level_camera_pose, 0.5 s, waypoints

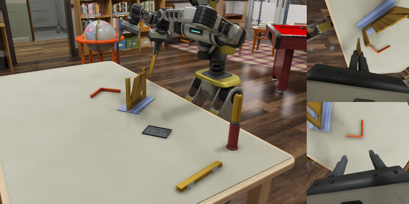R -169 339 1700, -36 90 -24, -93 -36 5, 66. L 14 344 1496, -21 94 27, -94 -12 -31, 5. Base. Camera 613, 0 39 92, 100 0 0
R458585675464590476407464505066 L503586624479594527406488469005 B500500500

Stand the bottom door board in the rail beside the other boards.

R457585675464591479407463504066 L507600613471594517409468525000
